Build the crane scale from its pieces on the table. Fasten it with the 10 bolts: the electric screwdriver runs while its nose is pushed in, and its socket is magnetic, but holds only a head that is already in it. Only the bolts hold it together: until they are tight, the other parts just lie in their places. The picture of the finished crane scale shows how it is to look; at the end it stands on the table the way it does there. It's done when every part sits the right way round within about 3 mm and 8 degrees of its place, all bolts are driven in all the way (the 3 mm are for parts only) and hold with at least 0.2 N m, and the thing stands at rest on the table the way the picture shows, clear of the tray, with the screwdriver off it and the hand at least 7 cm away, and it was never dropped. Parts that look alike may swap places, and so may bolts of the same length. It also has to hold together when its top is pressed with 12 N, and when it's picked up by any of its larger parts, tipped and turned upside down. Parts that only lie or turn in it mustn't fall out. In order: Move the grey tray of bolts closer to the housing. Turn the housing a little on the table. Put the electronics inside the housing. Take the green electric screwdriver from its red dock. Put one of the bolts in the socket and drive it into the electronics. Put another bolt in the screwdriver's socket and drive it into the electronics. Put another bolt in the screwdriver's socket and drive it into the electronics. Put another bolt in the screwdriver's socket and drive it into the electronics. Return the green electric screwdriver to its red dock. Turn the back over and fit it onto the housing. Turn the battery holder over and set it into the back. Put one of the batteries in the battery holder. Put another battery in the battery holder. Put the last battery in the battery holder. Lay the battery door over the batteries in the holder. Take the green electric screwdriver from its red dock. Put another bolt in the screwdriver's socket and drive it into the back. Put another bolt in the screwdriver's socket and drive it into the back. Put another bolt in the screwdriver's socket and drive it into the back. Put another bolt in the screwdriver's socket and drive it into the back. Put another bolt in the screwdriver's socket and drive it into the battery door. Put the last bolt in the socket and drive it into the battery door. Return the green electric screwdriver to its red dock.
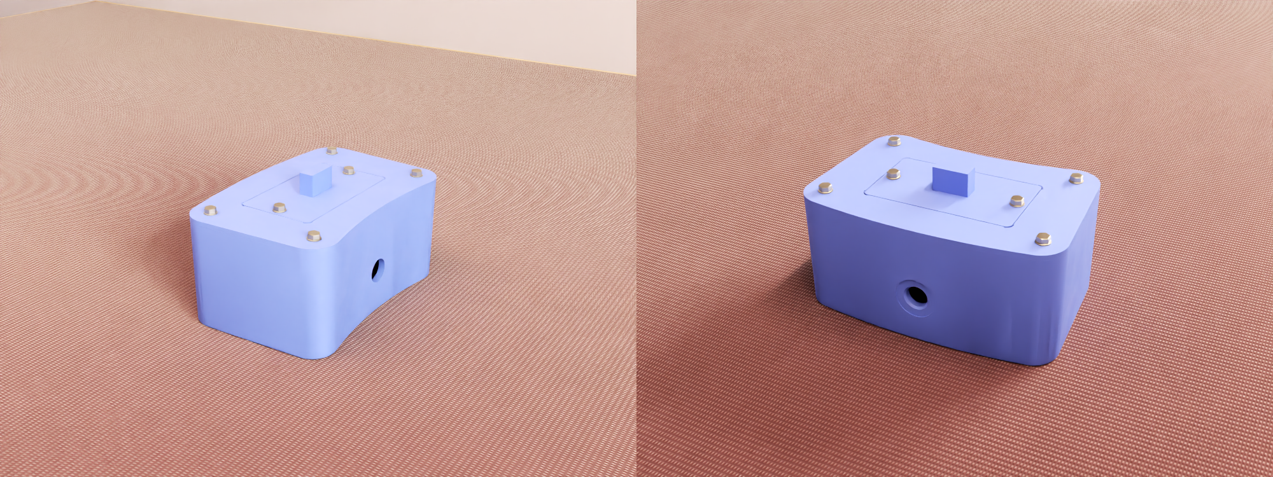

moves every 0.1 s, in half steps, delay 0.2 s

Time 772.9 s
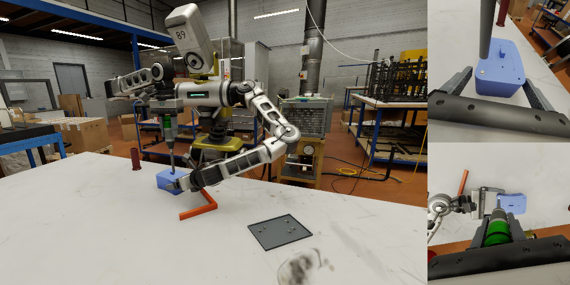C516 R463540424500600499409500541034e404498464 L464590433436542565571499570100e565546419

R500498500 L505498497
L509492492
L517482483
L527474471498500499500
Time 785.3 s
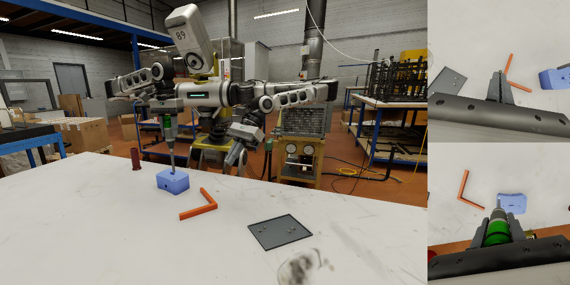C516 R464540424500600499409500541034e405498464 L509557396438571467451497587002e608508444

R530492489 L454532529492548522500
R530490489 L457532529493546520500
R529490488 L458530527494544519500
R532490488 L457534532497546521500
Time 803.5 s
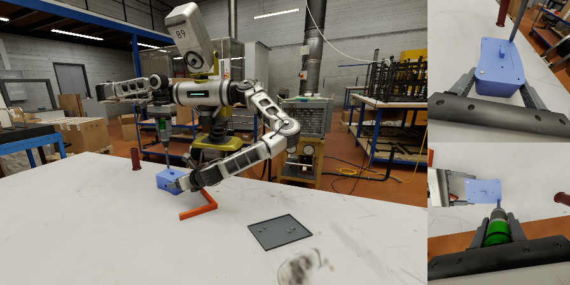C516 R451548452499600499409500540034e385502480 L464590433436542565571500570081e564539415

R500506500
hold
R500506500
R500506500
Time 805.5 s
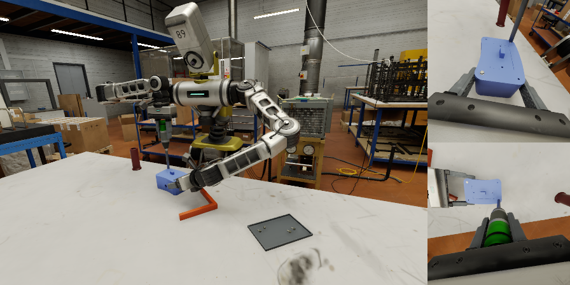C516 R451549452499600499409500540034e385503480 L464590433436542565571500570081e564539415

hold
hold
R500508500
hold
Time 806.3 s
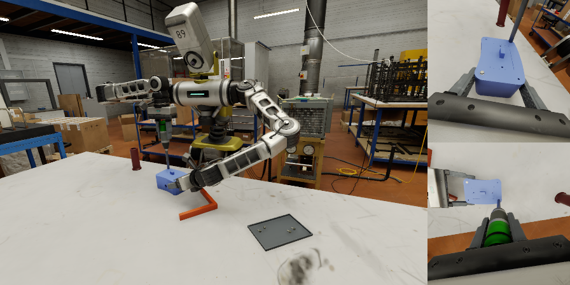C516 R451549452499600499409499540034e385503480 L464590433436542565571500570081e564539415

hold
R500508500
hold
hold
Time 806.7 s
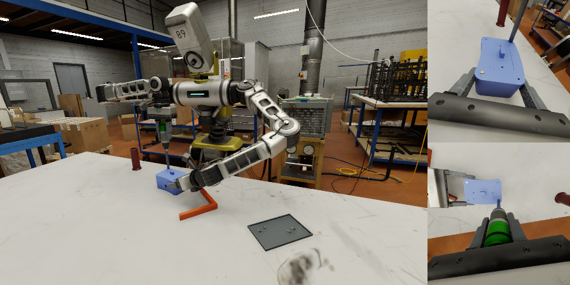C516 R451549452499600499409499540034e385503480 L464590433436542565571500570081e564539415

hold
R500508500
hold
hold
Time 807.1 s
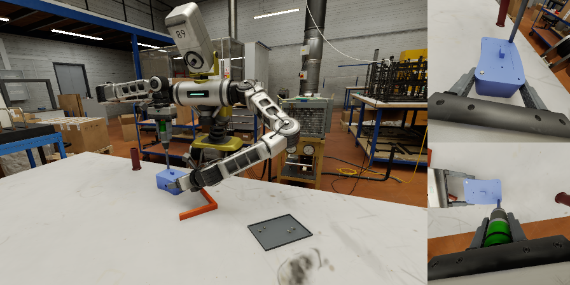C516 R451549452499600499409499540034e385503480 L464590433436542565571500570081e564539415

hold
hold
hold
hold
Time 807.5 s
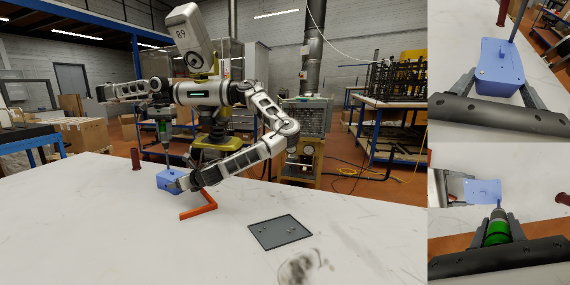C516 R451549452499600499408499540034e385503480 L464590433436542565571500570081e564539415

hold
Re508580491
hold
hold
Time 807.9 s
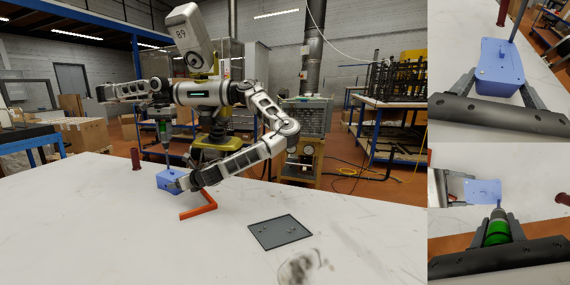C516 R451549452499600499408499540034e386508479 L464590433436542565571500570081e564540415

hold
R500508500
hold
hold
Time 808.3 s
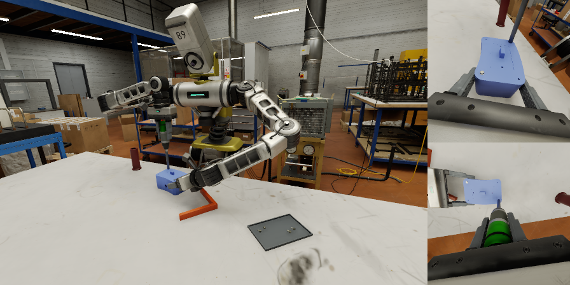C516 R451549452499600499409500540034e386512478 L464590433436542565571500570081e564540415

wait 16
R500506500
R500498500
R500488500e499480502
R500472500e497458503
R500456500e497442503 Le501498496
R500458500e499448504
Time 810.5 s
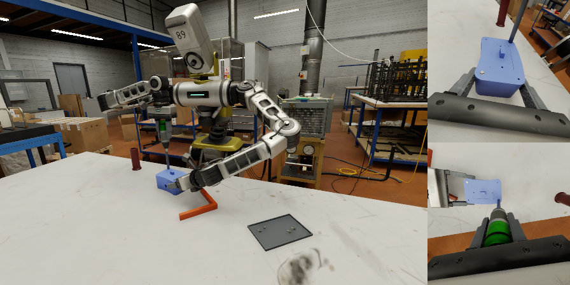C516 R451548452499600500409500540034e386508478 L464590433437542565571500570081e563538416

R500470500 L500504500498498499519e506508492
hold
R500494500
L500502503500500500500
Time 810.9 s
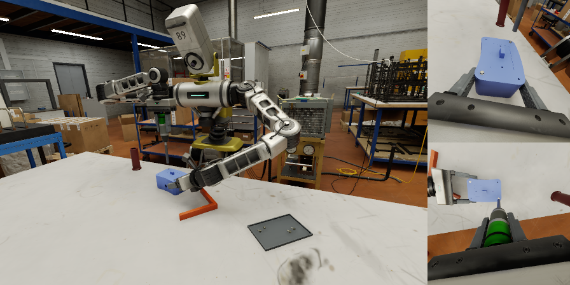C516 R451540452499600499409500540034e386501479 L464590433436543564571500571098e564539415

R500498500 L500500500
L501498498
L505494494
L516486485
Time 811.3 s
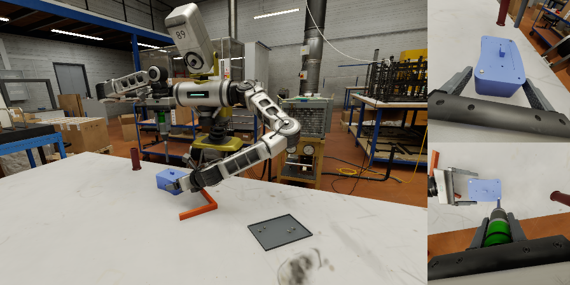C516 R451540452499600499408500540034e386501479 L464590433436543564571500571100e564539415

L525476474
L534468466500498500500
L540462463498494499460
L542460460497482495460
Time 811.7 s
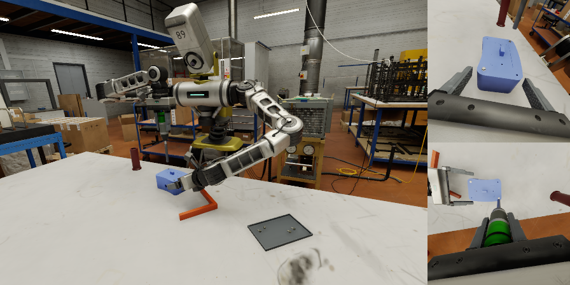C516 R451540452499600499409500540034e386501479 L468587429436543564571500571100e568536415

L545460457495468488460
L550460453493454484460
L553458453491446479460
L553458453490442478460
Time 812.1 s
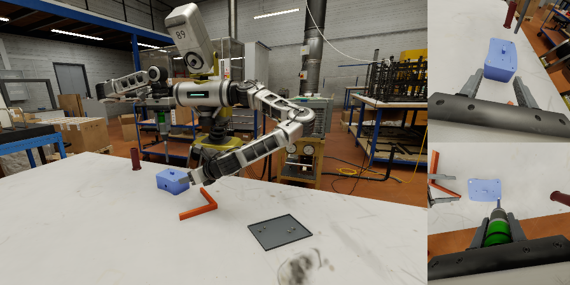C516 R451540452499600499409500540034e386501479 L477578420429549551557498582060e582526419

L552458455491442479500
L553458456495442478500
L556460456498442477471
L557460454501442477500
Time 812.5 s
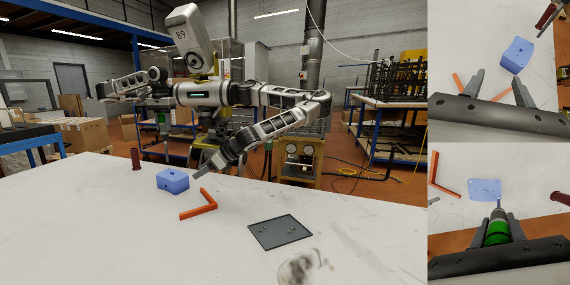C516 R451540452499600499409500540034e386501479 L489569410424563515518498598024e597514429

L559460456505442478500
L560464457508442478500
L561472460509440477500
L561482460509440477500
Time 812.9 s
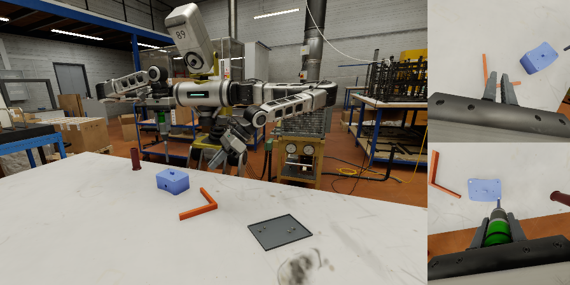C516 R451540452499600499409500540034e386501479 L501560400435575485475498597010e603509437

L561492460510442479500
L562506461514442483500
L562522464519440484500
L562532464520440486500
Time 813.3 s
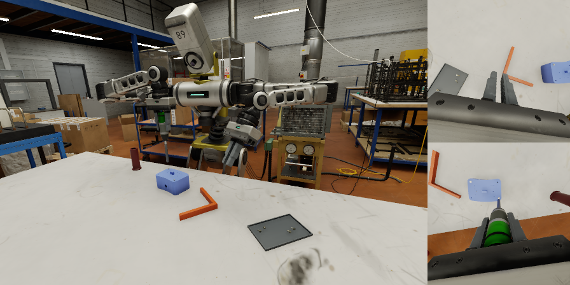C516 R451540452499600499409500540034e386501479 L514557392459585468437498577010e604508438

L563540467520442486500
L564544468522442487500
L561546468520442488500
L560550470522442493500e487500484
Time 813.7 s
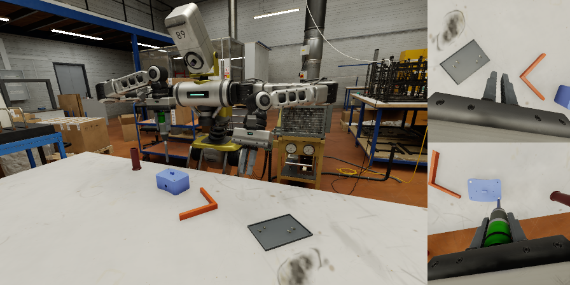C516 R451540452499600499409500540034e386501479 L528564384482593468410497542010e601509434

L559552471523442498500
L557550473523442501500
L555548476523442501500
L553546474521442503500
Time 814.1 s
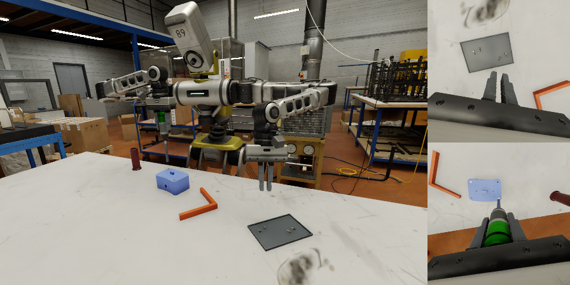C516 R451540452499600499409500540034e386500479 L541575378498598480400498500010e599510431

L550550475520446504500
L541552480516458503500
L527550486512470502500e485506484
L516538493507484501500
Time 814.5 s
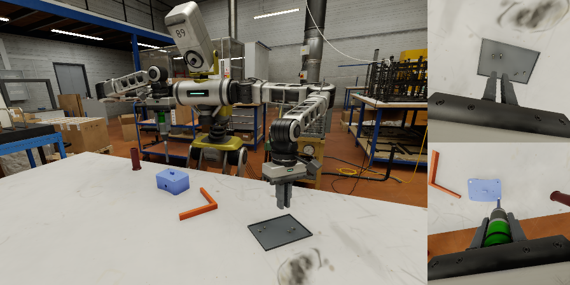C516 R451540452499600499409500540034e386500479 L552586372500600496409499460010e596513428

L505524497
L502514501
hold
hold
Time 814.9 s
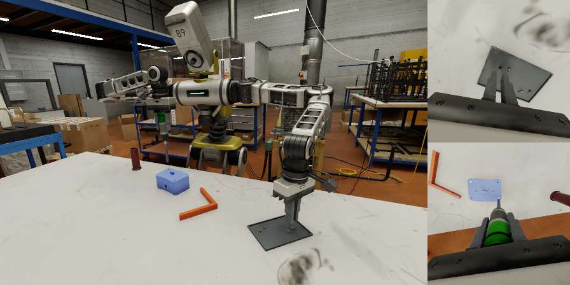C516 R451540452499600499409500540034e386500479 L555593371500600501413500450010e594514426

hold
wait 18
L498502499
L498506499
L500514500
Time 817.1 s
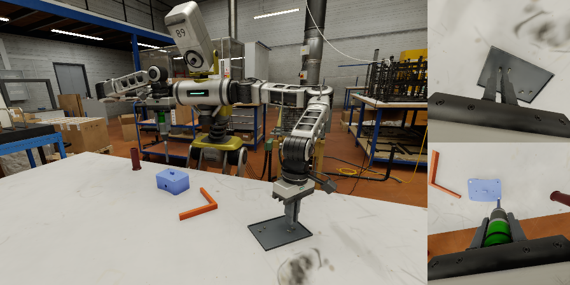C516 R451540452499600499409500540034e386500479 L555593371500600501413500451010e594514426

L500520500
L500522500498498499500
L498516499
L500508500
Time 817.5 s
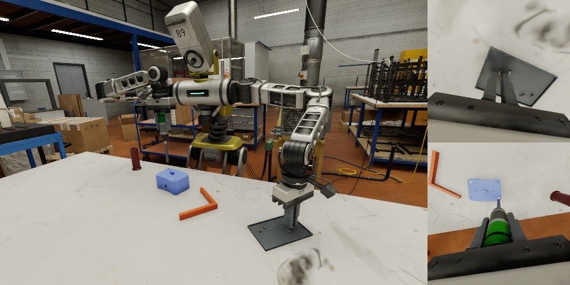C516 R451540452499600499409500540034e386500479 L554597371500600500413500450010e593515425

hold
L502502501500500500490
hold
hold
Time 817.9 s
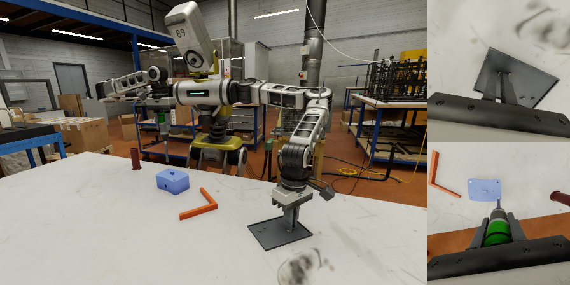C516 R451540452499600499409500540034e386500479 L554598371500600500413500450002e593515425

hold
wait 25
L500500500
L500492500
L499478502500502500500
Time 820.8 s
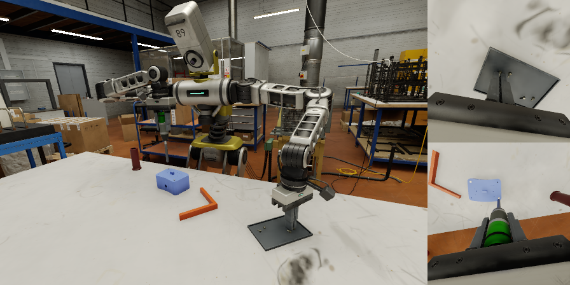C516 R451540452499600499409500540034e386500479 L554598371500600500413500450002e593515425

L495460503497506500500
L489450507493514499500
L476446513486528498500
L464446517481540497500
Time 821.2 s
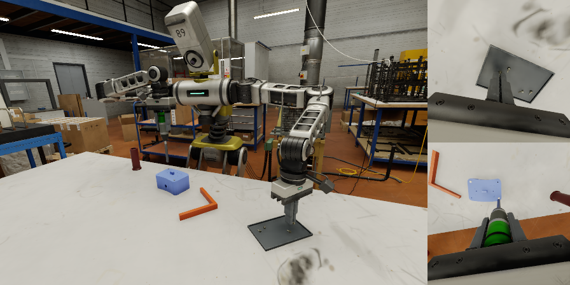C516 R451540452499600499409500540034e386500479 L553591371501600498411499455002e595513427

L458446519477550496500
L453448521474554496500
L449448520471554497500
L446448520473554498500
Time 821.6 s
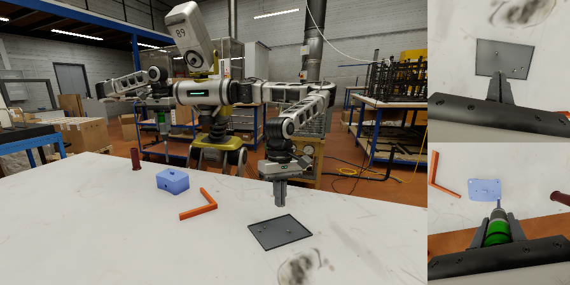C516 R451540452499600499409500540034e386500479 L545579376499598481401497488002e599510432

L444452523475556502500
L444452526474556506500
L444450526475556511500
L442450525476554513500
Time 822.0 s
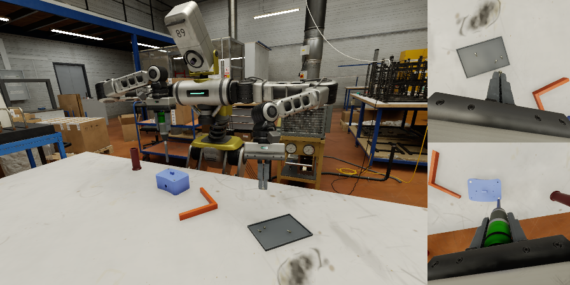C516 R451540452499600499409500540034e386500479 L533568380487592464404498529002e602508436

L441452526477554515500
L441460529479556516500
L443474530479556519500
R503498497 L443488533480556520500
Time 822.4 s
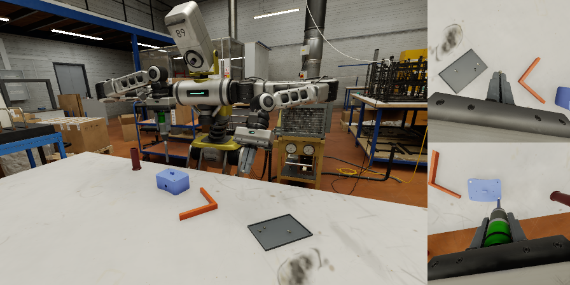C516 R451540452499600499409500540034e386500479 L520558386462583459424498565002e606507441

R510496488e509482492 L440502536486556522500
R522496474e520470483 L441514539489556525500
R536492457 L448524537491552526500
R545490447 L452528535491548523500
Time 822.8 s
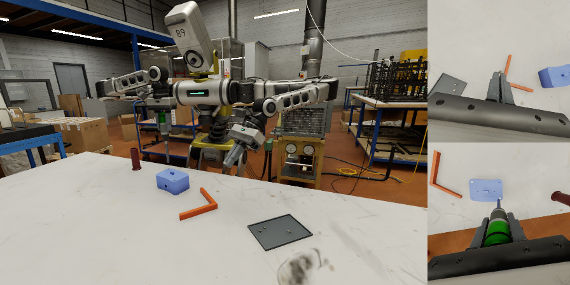C516 R453540449499600500408500540034e388497477 L508558394434570472458497591002e607507443

R549490442500502500500 L454530532493544520500
R549490442 L458532530494544519500
R551490441 L461532530496544520500
R556488432 L458536537501548524500
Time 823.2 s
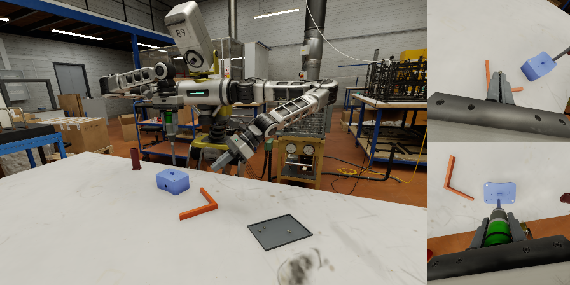C516 R463538437499600500409499541034e399495468 L498564401418557494490497599002e603510437

R558488426 L452538544504552527500
R556488432 L450538544507556529500
R547490445497502500500 L450536544508556528500
R530492468 L454536542509554526500
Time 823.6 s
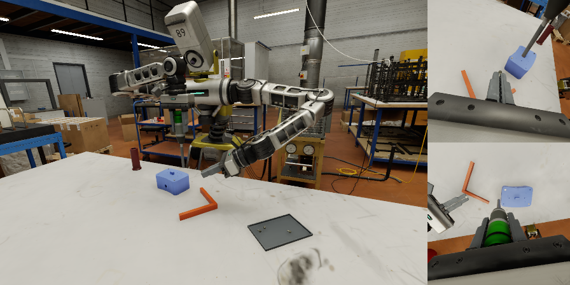C516 R475536423499600500409499541034e415493460 L488573409413540528528496596002e593521427

R512496486498500499500 L460536537508550525500
L471528528506538518500
L480520520504524511500e449526480
L491510511500512506500
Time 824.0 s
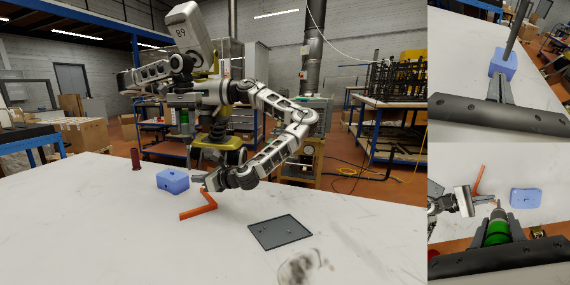C516 R479536418499600499409500542034e420492458 L480580417423523559560498580002e577535420

hold
R500496500
hold
hold
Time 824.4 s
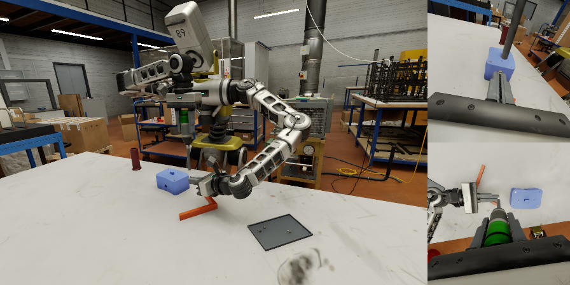C516 R479535418499600499409500542034e420493458 L479581418425520563565500576002e573536418

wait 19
R500500500500496500500
R500504500500488500500
R500510500500474500500
R500516500500460500500
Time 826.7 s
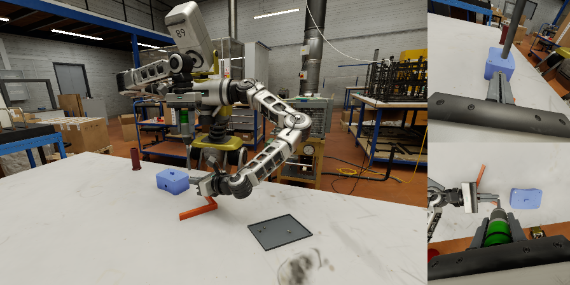C516 R479536418500600499408500538034e420493458 L479581418425521563565500576002e573536418

R502518501500456500500
R500520503500462500500
R500516500500474500500
R500512500500486500500
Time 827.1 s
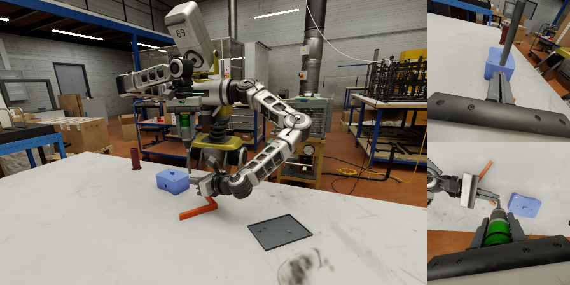C516 R479540418500600499400500510034e419496458 L479581418425521563565500576002e573536418

R500506500
R500502500
hold
hold
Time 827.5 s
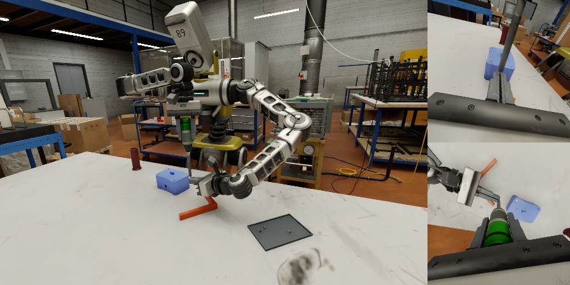C516 R479542418500600499400500504034e419497457 L479581418425521563565500576002e573536418

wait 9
R500500500
R502502501
R502504501500502500500
R500504500500510500500 L500498500
R500502500500518500500
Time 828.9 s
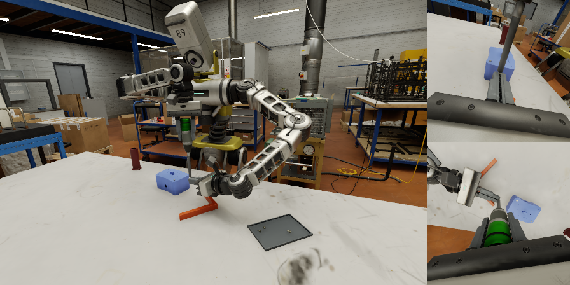C516 R479543418500600499400500504034e419497457 L479581418425521563565500576002e573536418

R500502500500522500500
R500500500500516500500
R500502500500500500500
R499504502500490500500
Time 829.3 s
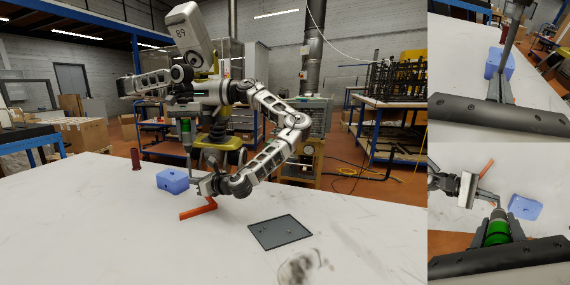C516 R479543418500600499401500516034e419497457 L479581418425521563565500576001e573536418

hold
hold
R502502501
hold
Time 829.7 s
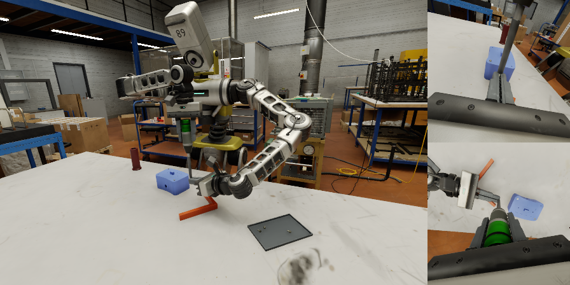C516 R479543418500600499401500513034e419497457 L479581418425521563565500576002e573536418

hold
hold
hold
hold
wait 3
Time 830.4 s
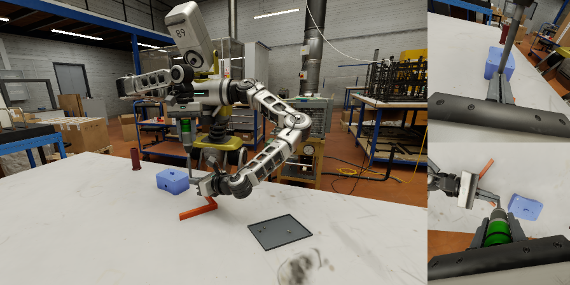C516 R479543418500600499401500513034e419497457 L479581418425521563565500576002e573536418

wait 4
L500498500502500501540
L500498500502500501540
L500502500500500500540
L502504501500500500540
L502502501500500500540
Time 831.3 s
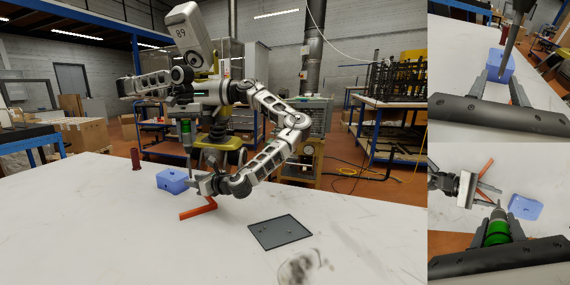C516 R479544418500600499401500513034e419498457 L479581418425520563565500576057e573536418

L500502500501500498518
hold
R500494500
R498488499
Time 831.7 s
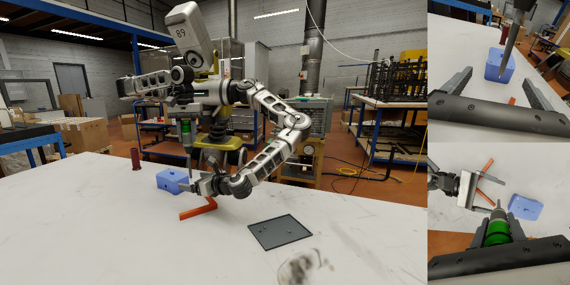C516 R479544418500600499401500513034e419498457 L479581418425520563565499576100e573536418

R495480503 L499500502498502499500
R488474508500502500500 L495502506497502497500
R469476518500506500500 L483508517491504492500
R451486529500512500500 L470518529486508486490
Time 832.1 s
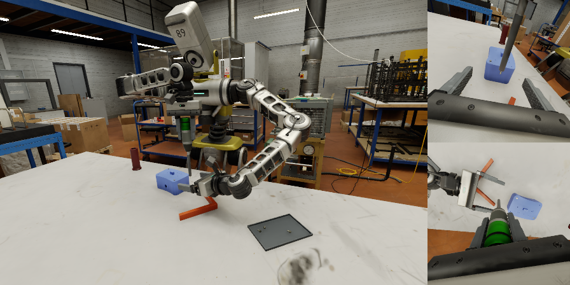C516 R478540419500600499401500514034e418496458 L478581419426522564565499576100e573536418

R434498538500516500500 L458524540481510482500
R424504540500518500500 L453528546483510480500
R420508545500520500500 L458526543486508486500
R420508548500520500500e423502553 L466522534492504491500
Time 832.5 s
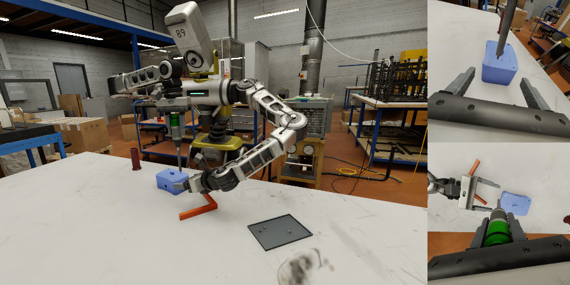C516 R465539426500600499403500524034e404496464 L470586426434538565570500571090e567535415

R420506548502518501500 L475516523
R423504545502518501500 L483508517
R438504536500514500500 L492504512
R458502525500510500500
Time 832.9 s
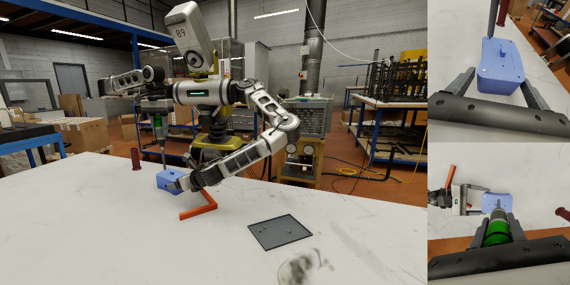C516 R448541436500600499407500537034e389497476 L464590432437543565571499570090e562536414

R478500513 L500500500
R493500505
hold
L500498500500500500460
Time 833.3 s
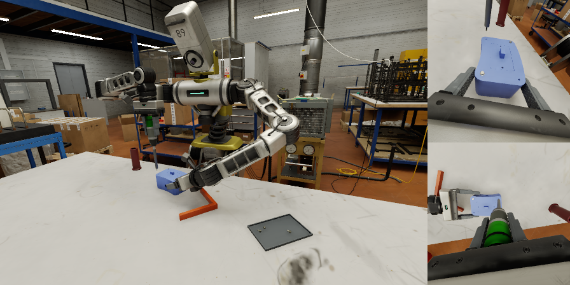C516 R442542440500600499409500542034e384498482 L464590433437543565571499570090e562536414

L500500500500500500460
L500500500499500502490
L500500500500500500490
L500500500500500500490
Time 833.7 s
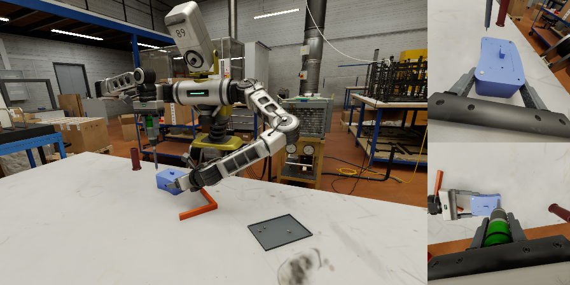C516 R442542440500600499409500541034e384498481 L464590433437542565571499570081e562536414

hold
hold
hold
hold
